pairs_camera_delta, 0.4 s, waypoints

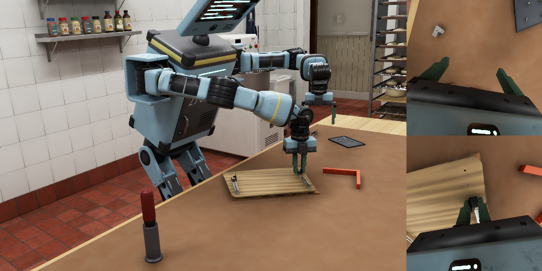R 357 127 1431, 5 96 29, 100 -7 3, 17. L 492 -62 1645, 6 96 28, 96 2 -29, 110. Base. Camera 1352, -6 -96 -29

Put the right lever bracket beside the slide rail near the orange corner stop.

R: position x=+1 y=+8 z=+3 grip=-17 | L: position x=+0 y=+0 z=+0
